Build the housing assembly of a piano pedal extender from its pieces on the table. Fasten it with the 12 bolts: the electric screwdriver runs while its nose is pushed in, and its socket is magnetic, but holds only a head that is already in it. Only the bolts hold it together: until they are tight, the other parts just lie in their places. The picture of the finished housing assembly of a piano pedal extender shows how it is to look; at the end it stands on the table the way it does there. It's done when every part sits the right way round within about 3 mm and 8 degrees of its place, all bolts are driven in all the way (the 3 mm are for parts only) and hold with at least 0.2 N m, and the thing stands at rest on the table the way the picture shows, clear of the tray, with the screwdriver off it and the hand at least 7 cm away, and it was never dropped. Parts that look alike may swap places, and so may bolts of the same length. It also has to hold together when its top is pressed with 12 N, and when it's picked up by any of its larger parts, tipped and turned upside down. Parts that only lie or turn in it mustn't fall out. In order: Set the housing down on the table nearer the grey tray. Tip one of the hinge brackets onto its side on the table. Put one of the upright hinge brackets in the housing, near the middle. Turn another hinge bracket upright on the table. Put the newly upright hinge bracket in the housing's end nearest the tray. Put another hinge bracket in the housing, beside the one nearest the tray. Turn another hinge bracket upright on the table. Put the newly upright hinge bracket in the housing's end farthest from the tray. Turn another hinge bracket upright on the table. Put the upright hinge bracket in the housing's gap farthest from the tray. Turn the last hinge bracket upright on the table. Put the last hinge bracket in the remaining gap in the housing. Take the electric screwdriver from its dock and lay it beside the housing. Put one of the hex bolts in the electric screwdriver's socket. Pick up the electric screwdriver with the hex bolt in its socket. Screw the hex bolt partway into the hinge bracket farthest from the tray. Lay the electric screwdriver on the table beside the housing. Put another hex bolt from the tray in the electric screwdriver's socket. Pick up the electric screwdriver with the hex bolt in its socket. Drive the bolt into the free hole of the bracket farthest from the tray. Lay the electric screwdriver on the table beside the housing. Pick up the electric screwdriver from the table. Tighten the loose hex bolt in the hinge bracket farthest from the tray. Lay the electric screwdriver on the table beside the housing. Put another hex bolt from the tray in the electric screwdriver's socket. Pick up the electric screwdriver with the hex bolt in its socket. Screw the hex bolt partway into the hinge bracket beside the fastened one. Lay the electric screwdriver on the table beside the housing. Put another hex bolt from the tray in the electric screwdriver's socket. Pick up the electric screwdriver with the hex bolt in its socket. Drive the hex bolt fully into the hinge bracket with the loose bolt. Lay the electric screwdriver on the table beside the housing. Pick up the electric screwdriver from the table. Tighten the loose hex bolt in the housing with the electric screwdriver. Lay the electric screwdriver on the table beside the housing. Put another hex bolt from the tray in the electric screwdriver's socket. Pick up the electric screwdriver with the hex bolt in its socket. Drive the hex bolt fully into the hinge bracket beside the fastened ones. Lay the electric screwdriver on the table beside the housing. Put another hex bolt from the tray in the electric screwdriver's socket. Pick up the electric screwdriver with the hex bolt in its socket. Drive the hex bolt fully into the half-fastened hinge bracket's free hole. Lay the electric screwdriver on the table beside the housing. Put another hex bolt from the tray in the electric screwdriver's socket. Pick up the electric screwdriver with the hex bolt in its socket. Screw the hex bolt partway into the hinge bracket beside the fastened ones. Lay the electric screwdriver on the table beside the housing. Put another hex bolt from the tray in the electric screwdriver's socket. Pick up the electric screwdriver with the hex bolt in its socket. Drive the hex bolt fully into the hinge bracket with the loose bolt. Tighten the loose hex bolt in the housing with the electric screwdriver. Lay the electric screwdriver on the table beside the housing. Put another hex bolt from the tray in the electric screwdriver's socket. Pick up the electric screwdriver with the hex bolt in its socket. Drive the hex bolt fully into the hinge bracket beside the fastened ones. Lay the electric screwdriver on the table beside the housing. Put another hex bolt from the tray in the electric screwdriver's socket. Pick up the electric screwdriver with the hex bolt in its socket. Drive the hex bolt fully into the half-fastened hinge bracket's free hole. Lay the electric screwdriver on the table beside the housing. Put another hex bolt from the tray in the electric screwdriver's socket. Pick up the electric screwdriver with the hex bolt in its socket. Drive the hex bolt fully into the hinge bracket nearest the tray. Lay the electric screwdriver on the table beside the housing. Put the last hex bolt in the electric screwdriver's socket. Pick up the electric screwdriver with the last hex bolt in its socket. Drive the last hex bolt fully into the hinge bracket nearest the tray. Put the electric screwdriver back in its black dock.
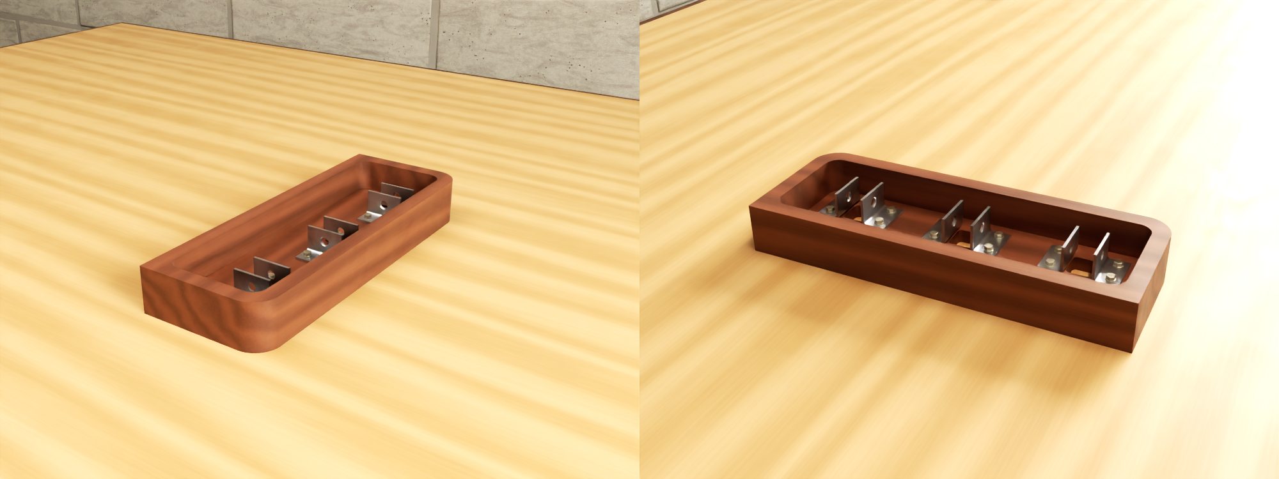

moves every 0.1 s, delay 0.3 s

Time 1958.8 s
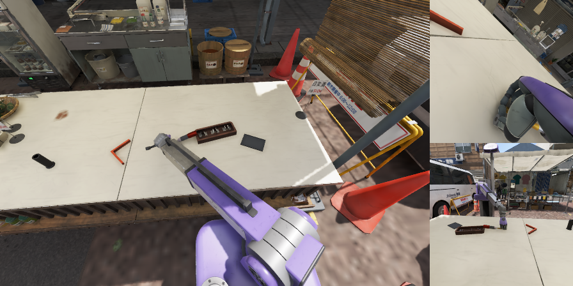C554 R417726405500600499469500595000t518541601i520555601m506534582r492531575l483531567e445667362 E495554

Ri501496498m500499496r500499496
Rt501505498m500499496r500499496l500500498
Rm501499496r500499496l500501498
Rm501500496r500499496
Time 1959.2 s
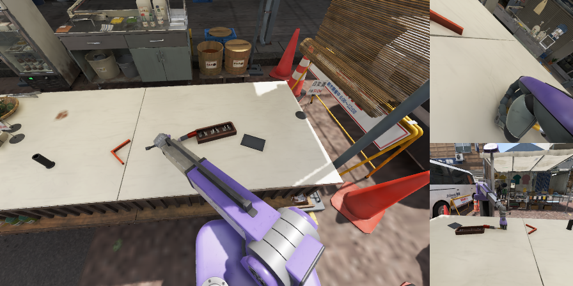C554 R416726405500600499469500595000t518542602i520554602m506533578r492529571l484530562e445667362 E495554

Rr500500496l500501499
Rm500500497l500501499
R500498498504502498500t500503499i500497499m500500498
R499497496509506495500i500498499r499501498
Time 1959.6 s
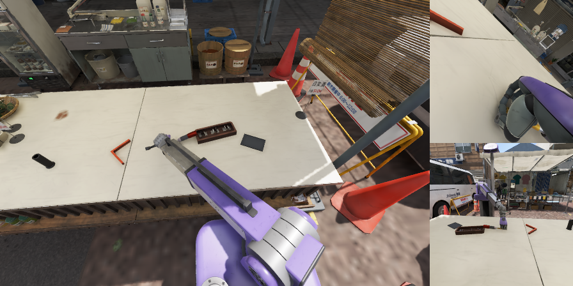C554 R416726405500600499469500595000t518543602i520554602m507532572r492528566l483530558e445667362 E495554

R499496496510506495500t500502499
Rm500500501l501500501
R501498499502501499500l501500502
Rm500501502
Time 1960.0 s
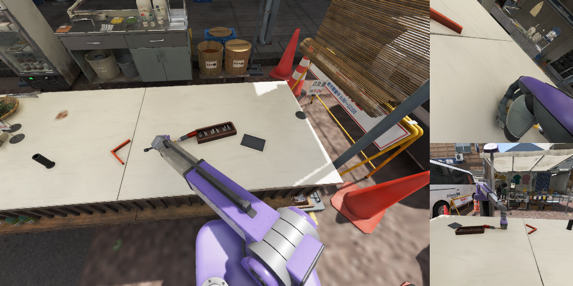C554 R416725404504600506473495596000t518543603i520554602m507532570r492529564l483531557e443668359 E495554

Ri500499499m500501502r500501500l501500502
Rl501500503
Rt500501499m499500502
R502500500r499500500
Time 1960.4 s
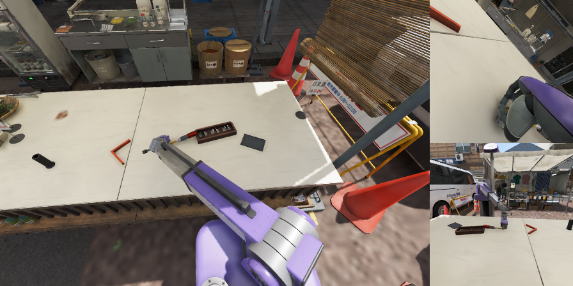C554 R416725404505599509475492596000t518543603i520554602m507532571r492529565l483531557e441668357 E495554

R503500501
Rm500500501
R502499501r500500499
R502499500501499500500l501500502
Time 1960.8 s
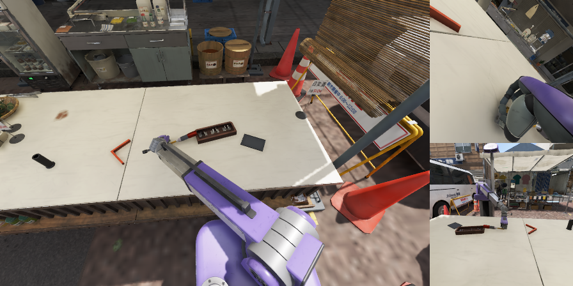C554 R416725404505599509475492596000t518543603i520554602m507533573r492530566l483531559e441668357 E495554

R502499501500497500500
R502499500500495500500r500500499
R501498500500493500500
R501498499502492500500m500500501
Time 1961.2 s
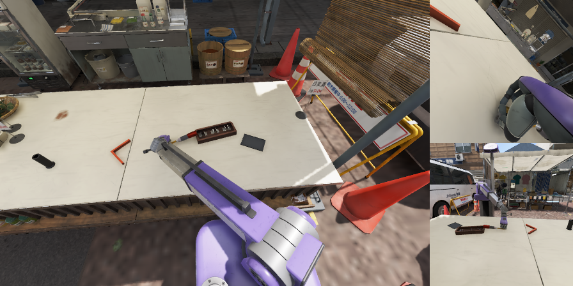C554 R417725405505599510474492596000t518543603i520554602m507533574r492530567l483531559e442669357 E495554

R502499499503493500500
R502499499503496500500
R502499500503498499500
R501499500503500497500
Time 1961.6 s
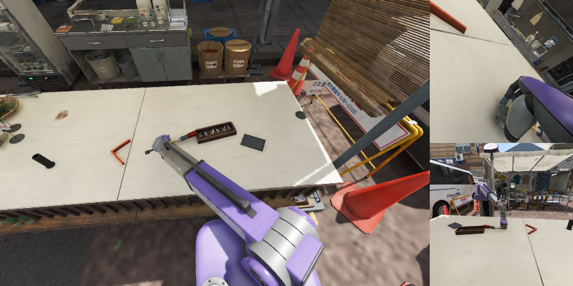C554 R417725405505599511465491593000t518543603i520554602m507533574r492530567l483531560e444669357 E495554

R501499500501501495500
R501499500496502493500
R500498501491503491500
R500499501487503491500
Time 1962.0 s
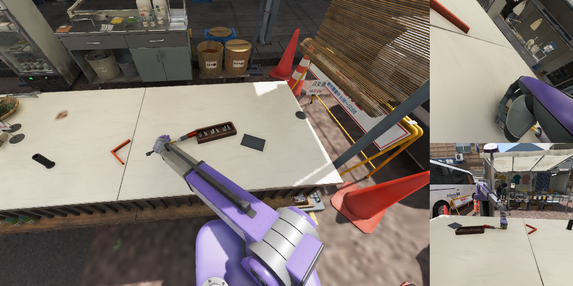C554 R418725405507599515463489592000t518543603i520554602m507532575r492530567l483531560e445670356 E495554

R500499501486504492500
R501499500486504493500
R501499500486504494500
R501499501485503494500
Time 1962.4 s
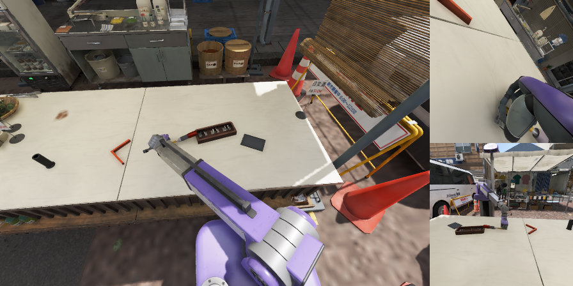C554 R418725405518598503465504594000t518543602i520554602m507532575r492530567l483531560e439667360 E495554

R501499501485503495500
R501499501486503495500
R501499501488503495500
R501498501492502497500
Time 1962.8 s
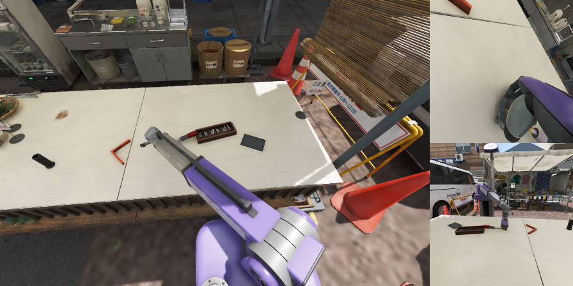C554 R418725404526595484471524593000t518543602i520554602m507532575r492530567l483531560e434663369 E495554

R501498500498501500500t500501500r500500499l500500501
R501499499506500506500i500499500r500500499l500500501
R501499498512499510500t500500499i500501500r499500500l501500500
R501498498512498512500t500499499r499500500l501500500
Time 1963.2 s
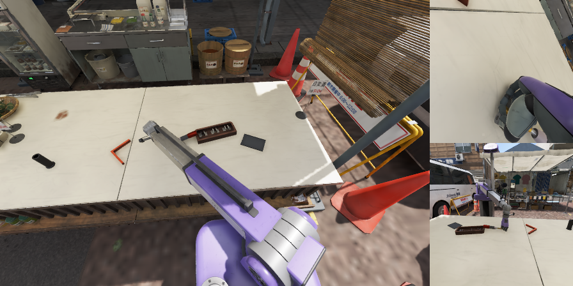C554 R418725404530591470475538589000t518542603i520554602m507532575r492530567l483531560e430661377 E495554

R501498498509498511500t500498500i500502500r500500499
R501499498507499510500t500498501r500500499
R501500498507499510500t500495503i499505502m500501503r500500503l500500502
R501499498510498511500t500495502m500502505
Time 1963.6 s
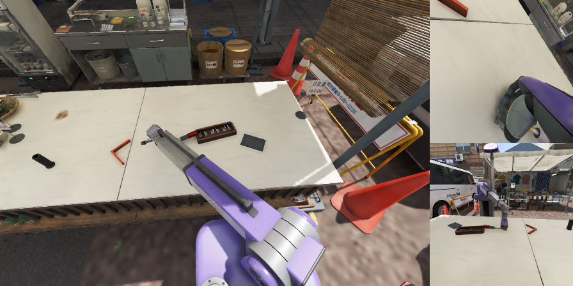C554 R418725404519597482470523593000t518542602i520555602m507533575r492529568l483531560e436662371 E495554

R501499498512497510500i499504502m500502506l499501508
Rm500502505r500501503l500501507
R501499498504499503500t500499499r500501503l500501505
R501499500m499501503r500501503
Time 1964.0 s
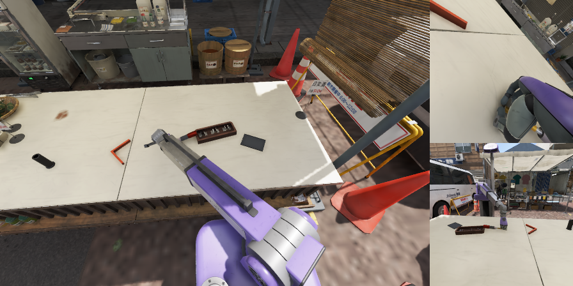C554 R417725404506600493466509594000t517537604i519559603m507534578r492529570l483531561e442664366 E495554

Rm499501503r499501503l500501502
Rt500499500r499501503l500501502
Rm500501502l500501502
Rm500500502
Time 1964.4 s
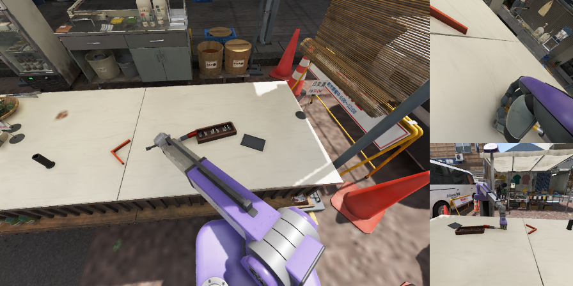C554 R417725404502600499465502594000t518536603i519560604m506535583r492531574l482531567e445666362 E495554

Rm500500502r500500501l501500501
hold
Rl501500501
Rl500500501
hold
Ri500501500
Ri500501501
hold
Ri499501501
R500497500
R500495500
R502489501500500501500
R505484500501500502500i500500499
R511478501501500502500i500499499l500500501
